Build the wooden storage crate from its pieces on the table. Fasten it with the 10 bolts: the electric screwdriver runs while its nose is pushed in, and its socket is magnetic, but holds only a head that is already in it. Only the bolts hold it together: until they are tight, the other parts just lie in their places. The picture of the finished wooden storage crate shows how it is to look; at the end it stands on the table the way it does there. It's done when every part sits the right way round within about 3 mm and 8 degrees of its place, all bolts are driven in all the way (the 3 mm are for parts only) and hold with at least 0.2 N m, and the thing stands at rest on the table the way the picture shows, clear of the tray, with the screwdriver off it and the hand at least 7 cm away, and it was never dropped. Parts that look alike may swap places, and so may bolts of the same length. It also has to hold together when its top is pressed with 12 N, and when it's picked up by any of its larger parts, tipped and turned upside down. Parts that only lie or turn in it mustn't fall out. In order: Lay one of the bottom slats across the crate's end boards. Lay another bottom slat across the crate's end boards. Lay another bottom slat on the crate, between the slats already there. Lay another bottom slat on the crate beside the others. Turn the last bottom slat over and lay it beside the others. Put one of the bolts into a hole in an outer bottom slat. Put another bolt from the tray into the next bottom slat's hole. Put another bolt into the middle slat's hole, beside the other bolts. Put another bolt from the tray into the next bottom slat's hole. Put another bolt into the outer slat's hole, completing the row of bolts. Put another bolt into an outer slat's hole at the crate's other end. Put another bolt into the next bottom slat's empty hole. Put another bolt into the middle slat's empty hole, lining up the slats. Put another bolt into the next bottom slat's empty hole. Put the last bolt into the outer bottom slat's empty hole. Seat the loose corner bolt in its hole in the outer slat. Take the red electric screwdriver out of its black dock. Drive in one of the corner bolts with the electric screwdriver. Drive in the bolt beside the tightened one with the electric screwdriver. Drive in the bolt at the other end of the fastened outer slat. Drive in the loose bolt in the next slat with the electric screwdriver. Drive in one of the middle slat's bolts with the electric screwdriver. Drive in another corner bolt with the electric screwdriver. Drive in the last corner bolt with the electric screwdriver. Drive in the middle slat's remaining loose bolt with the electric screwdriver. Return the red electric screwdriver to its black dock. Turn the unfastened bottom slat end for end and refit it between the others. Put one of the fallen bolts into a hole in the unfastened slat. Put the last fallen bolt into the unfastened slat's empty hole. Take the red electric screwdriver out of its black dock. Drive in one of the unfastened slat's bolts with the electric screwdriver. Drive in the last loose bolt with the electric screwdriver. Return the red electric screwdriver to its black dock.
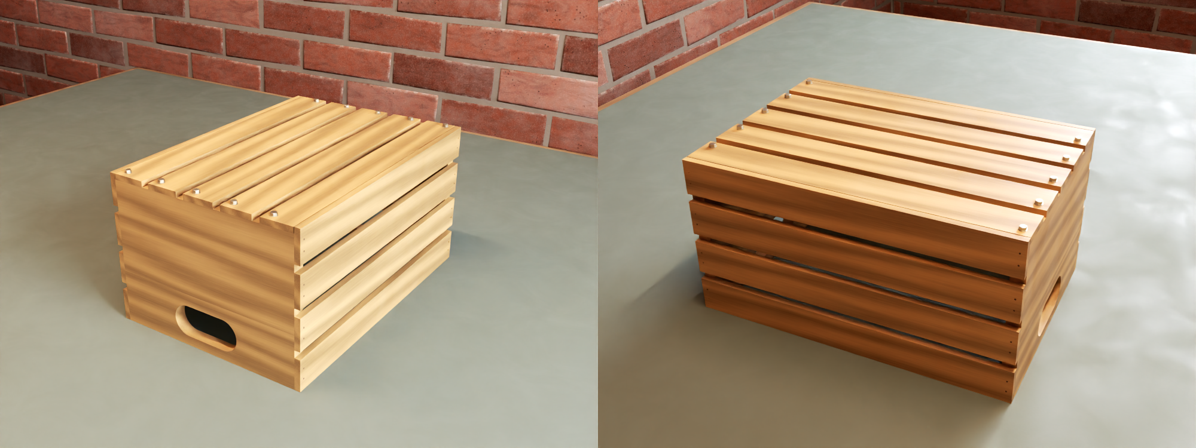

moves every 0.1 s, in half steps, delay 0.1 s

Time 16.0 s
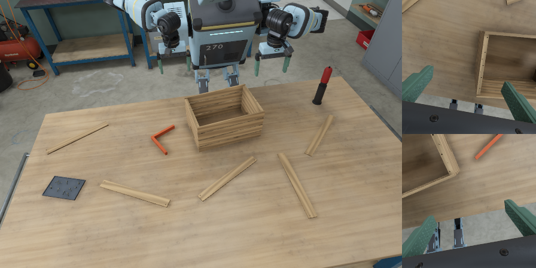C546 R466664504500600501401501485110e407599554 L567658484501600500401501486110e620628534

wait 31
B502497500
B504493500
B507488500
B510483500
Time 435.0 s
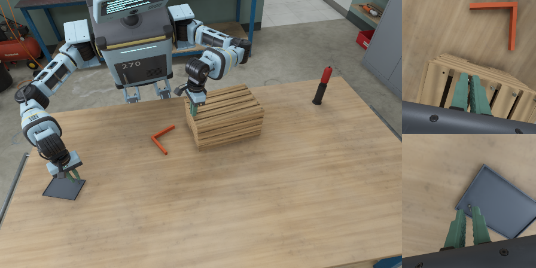C546 R362723403501600501419501441012e317666467 L484691461486599494463501593006e539653523

hold
hold
hold
hold
hold
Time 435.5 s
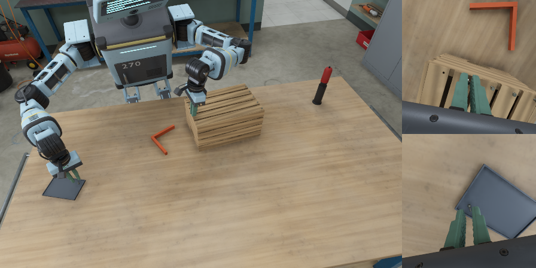C546 R362723403501600501419501441012e317666467 L484691461486599494463501593006e539653523

hold
hold
hold
hold
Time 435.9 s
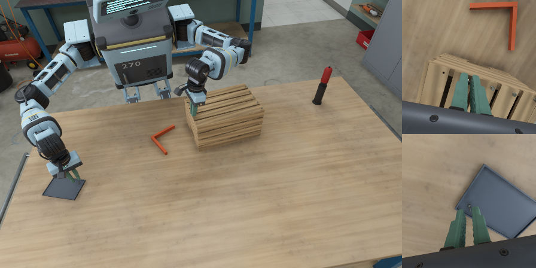C546 R362723403501600501419501441012e317666467 L484691461486599494463501593006e539653523

hold
hold
hold
hold
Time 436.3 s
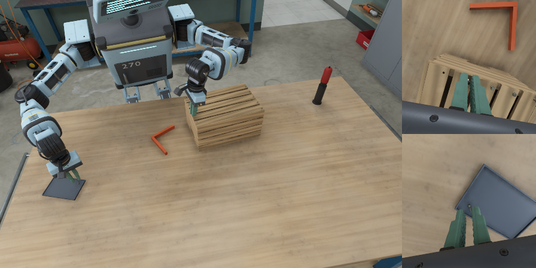C546 R362723403501600501419501441012e317666467 L484691461486599494463501593006e539653523

hold
hold
hold
hold
hold
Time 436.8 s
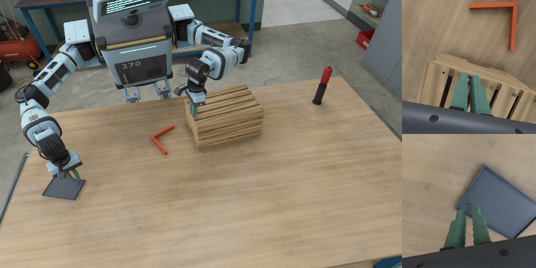C546 R362723403501600501419501441012e317666467 L484691461486599494463501593006e539653523

hold
hold
hold
hold
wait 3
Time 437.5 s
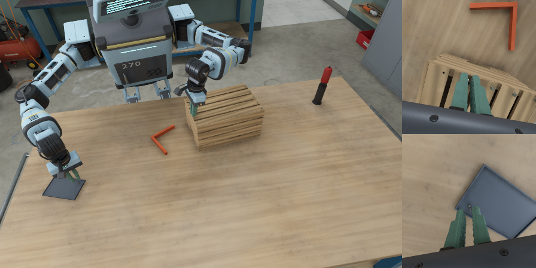C546 R362723403501600501419501441012e317666467 L484691461486599494463501593006e539653523

hold
hold
hold
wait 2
R500502500500500500488
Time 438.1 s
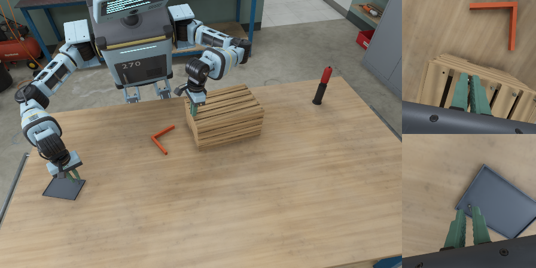C546 R362723403501600501419501441012e317666467 L484691461486599494463501593006e539653523

R500512500500502500500
R500522502
R500526502500502500500
R500522500500504500500
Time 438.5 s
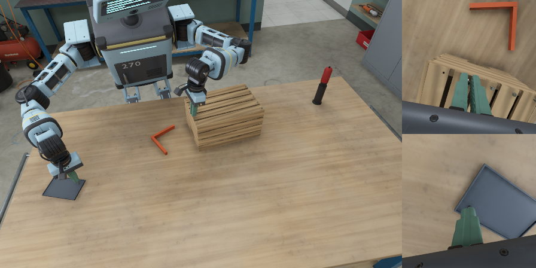C546 R362725403501600501419501442000e317667467 L484691461486599494463501593006e539653523

R500516500
R500510500
R500506500
R500504500
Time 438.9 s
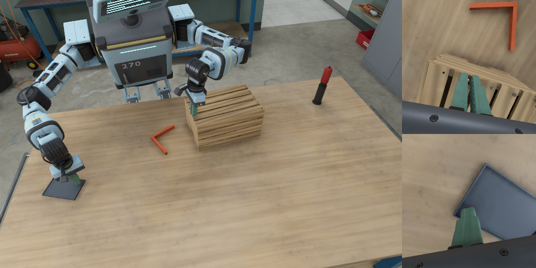C546 R362730404501600501418501443000e317669467 L484691461486599494463501593006e539653523

hold
R500502500
hold
hold
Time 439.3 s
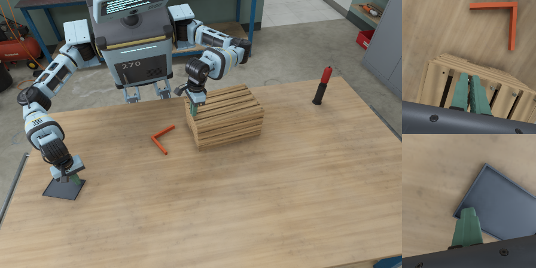C546 R362730404501600501418501443000e317669467 L484691461486599494463501593006e539653523

hold
hold
hold
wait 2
R502502498
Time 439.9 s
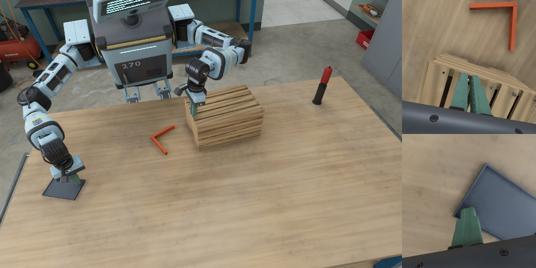C546 R362730404501600501418501443000e317669467 L484691461486599494463501593006e539653523

R503502494
R505502491
R505502491
R505502491
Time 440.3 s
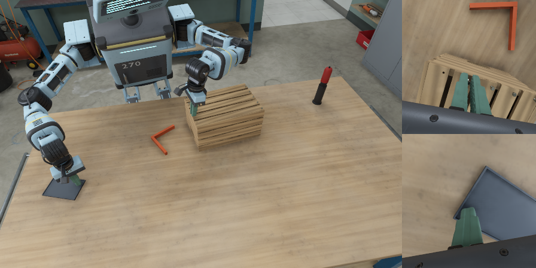C546 R362730403501600501418501443000e319669467 L484691461486599494463501593006e539653523

R505502491
R505502491
R505502493
hold
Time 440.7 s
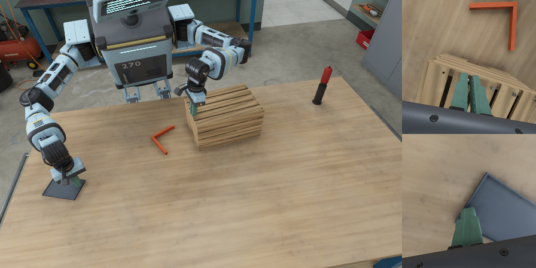C546 R364730401501600501418501443000e321669466 L484691461486599494463501593006e539653523

R500500500
R500492500
R500482500500500500514
R502472498500500500512
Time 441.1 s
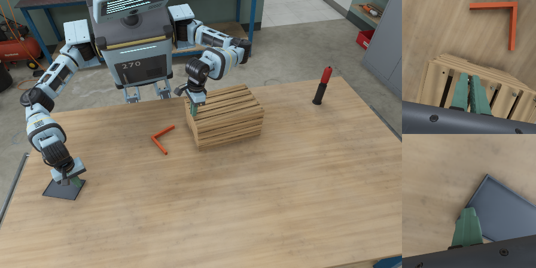C546 R364730400500600501418501443000e321669465 L484691461486599494463501593006e539653523

R502472496
R502484498
hold
hold
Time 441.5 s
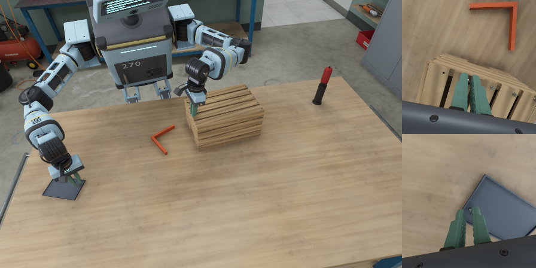C546 R364725400501600501418501443012e321667465 L484691461486599494463501593006e539653523

hold
hold
hold
hold
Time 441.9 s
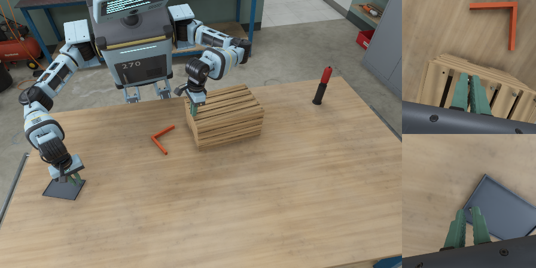C546 R364725400500600501418501443012e321667465 L484691461486599494463501593006e539653523

hold
hold
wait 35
L502502500
L502504500
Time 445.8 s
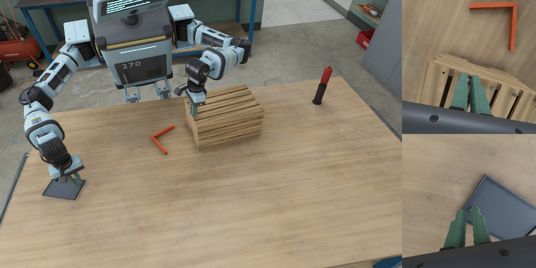C546 R364725400500600501418501443012e321667465 L484691461486599494463501593006e539653523

L500504502
L500504502500500498515e500494500
L500502500500500498510
hold
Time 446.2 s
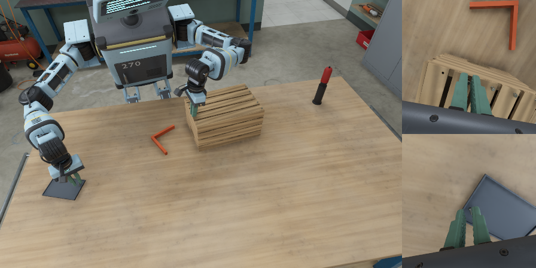C546 R364725400501600501418501443012e321667465 L484692461487599493463501593014e539653523

hold
R500500500500502500503 L500498500
R498500500500512500500 L500486500
R498498500500526500494e496494500 L500468498
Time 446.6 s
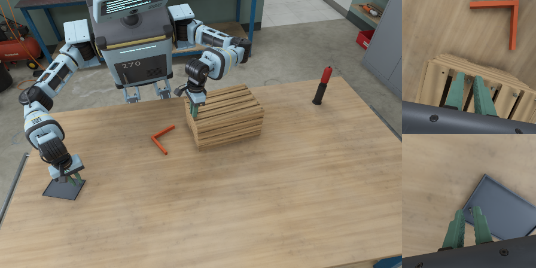C546 R364725400500600501417501445015e322667465 L484691461487599494463501593016e539652523

R498498502500538500500 L500448498
R498498502500546500500 L498436500
R498498502500548500500 L498444500
R498498502500548500500 L500462498
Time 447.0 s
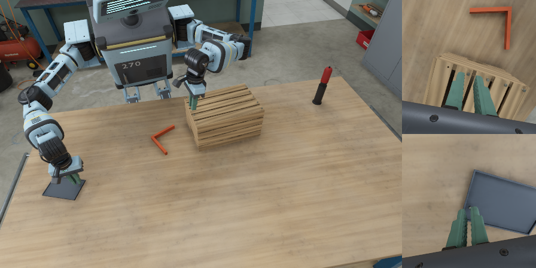C546 R364724400501600501404501472008e321666465 L484679461487599493463501593016e538648522

R498498502500550500500 L502480498
R498498502500550500500 L500494500
R498496502500548500500
R498496502500548500500e496496500
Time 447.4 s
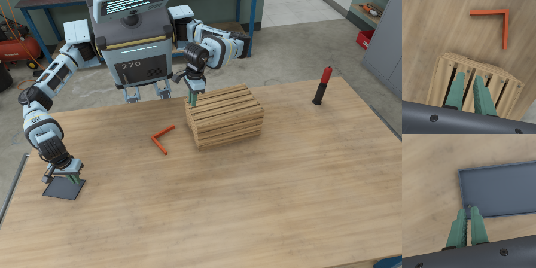C546 R363724400500600501401500510008e320667466 L484676460487599493463501593016e537645521

R498498502500550500500
R498498502500550500500
R498498502500550500500
R498498502500548500500
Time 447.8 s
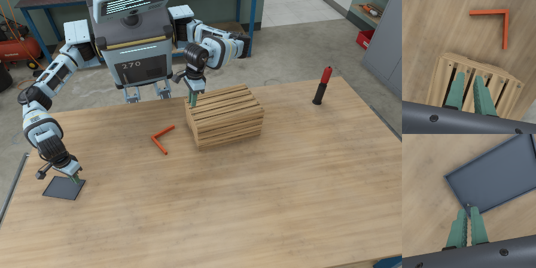C546 R362723401500600500409500542008e320667466 L484676460487599493463501593016e537645521

R498498502500548500500
R498496502500550500500
R498498502500550500500
R498498502500548500500e496496502
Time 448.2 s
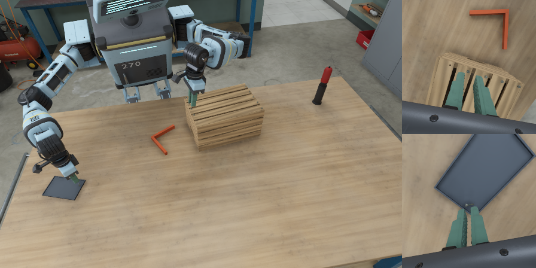C546 R362723401500600500432500573008e319668466 L484676460487599493463501593016e537645521

R498498502500548500500
R498496502500550500500
R496500502500550500500
R498498502500548500500
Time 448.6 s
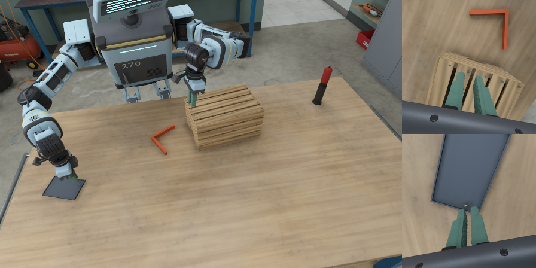C546 R361722402500600500468500595008e319668467 L484676460487599493463501593016e537645521

R498498502500548500500
R498496502500550500500
R496498502500550500500
R498498502500548500500e494496501
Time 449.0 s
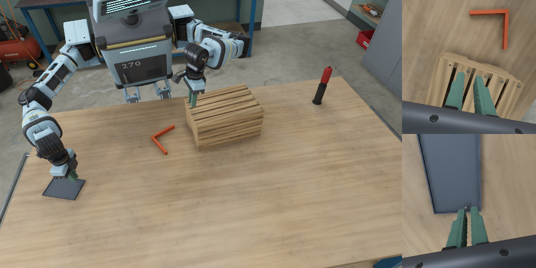C546 R360721402500600500505500600008e318669467 L484676460487599493463501593016e537645521

R498498502500548500500 Le502494502
R498498502500550500500
R500504502500548500500
R498512502500544500500
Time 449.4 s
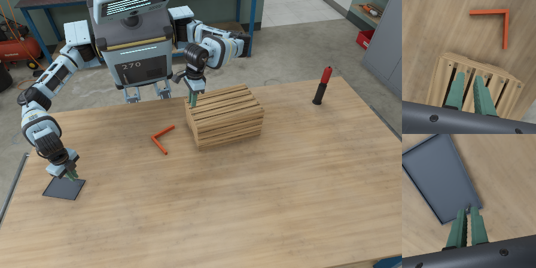C546 R359721403500600500542500591008e317669467 L484676460487599493463501593016e537644521

R500524502500530500500
R500530500
R500522500500502500500
hold
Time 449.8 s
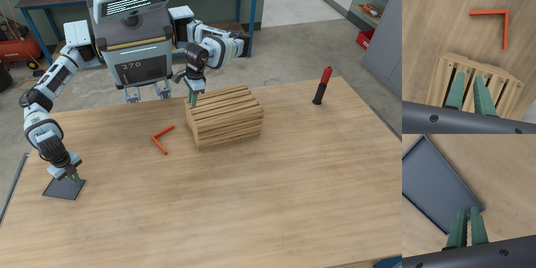C546 R359726404500600500558500582008e317672468 L484676460487599493463501593016e537644521

hold
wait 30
R500508500
R500520500
R500526500
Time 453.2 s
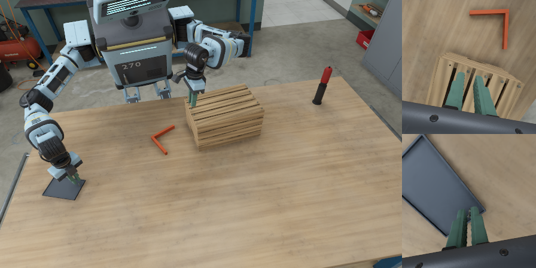C546 R359727404500600500558500582008e318673468 L484676460487599493463501593016e537644521

R500518500
R500510500
R498506500
hold
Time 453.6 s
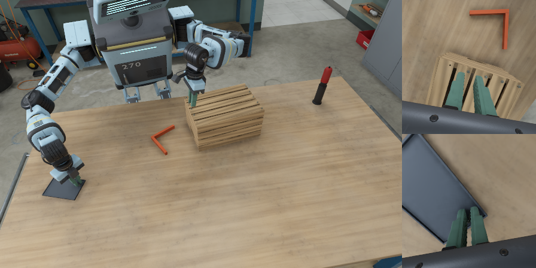C546 R359731404500600500558500582008e318674468 L484676460487599493463501593016e537644521

hold
R500500500500502500492
hold
hold
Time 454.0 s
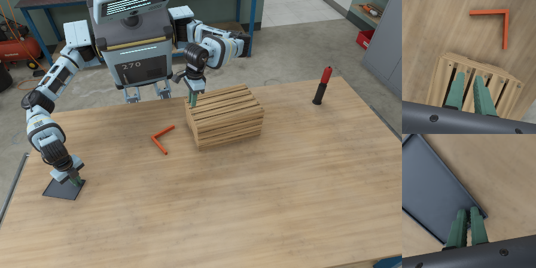C546 R359732404500600500558500581008e318674469 L484676460487599493463501593016e537644521

hold
hold
hold
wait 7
R502490500e498488500
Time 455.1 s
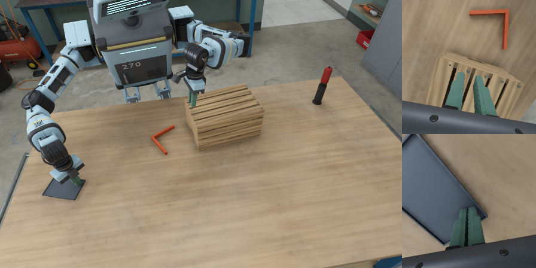C546 R359732404500600500558500581002e318674468 L484676460487599493463501593016e537644521

R504470502500498500500
R521454508499494492500 L500500500500500502500
R552450516498486482500 L496500496
R577450523497480476500 L491498493498500502500
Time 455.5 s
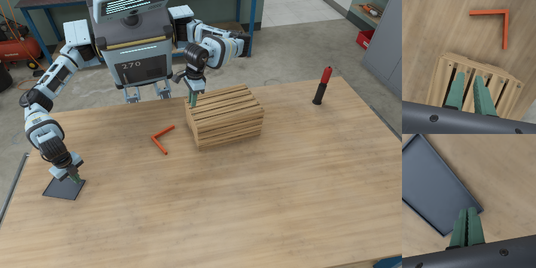C546 R361726405502600500556499583002e317672468 L484676460486599494463501593016e538644522

R590458530497476470500 L489498491498500504500
R596462531496474468500 L487498489499500506500
R600462531496474466500e512506497 L482498486497500506500
R600464533496474466500 L480498482497500506500
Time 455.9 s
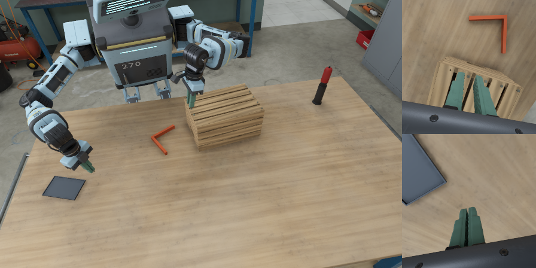C546 R380716410523597499540492591002e318673468 L482675459483598493463501593016e536645520

R598464533496474468500 L478496480497500508500
R596464533498474468500 L475496479495500511500
R596460533496474466500 L471496477495500511500
R595460535496474466500e529514493 L471496475495500511500
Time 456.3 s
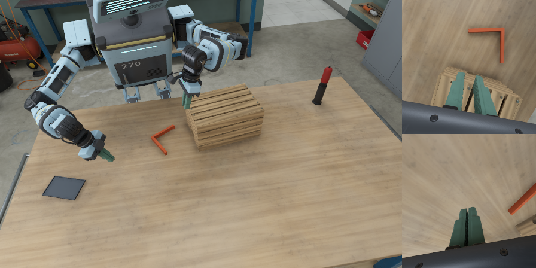C546 R402708417546589504518487597002e322675467 L477675454477597490463501593016e534645518

R593460535496474468500 L471496475495500511500
R593460535496474468500 L471496475495500511500
R595460535496474466500 L473496475495500511500
R593460533496474466500 L471496475495500511500
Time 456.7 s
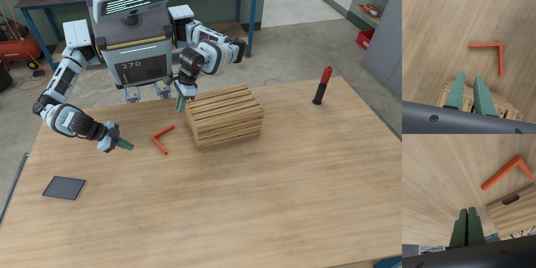C546 R423700425565575513495488599002e330679466 L470674449470594487463501593016e531647514

R591460536496474468500 L471496475495500511500
R589460536497476470500 L471498475495500511500
R584462532497478470500 L473500477495500511500
R569468526497482474500e550504498 L476504481497500508500
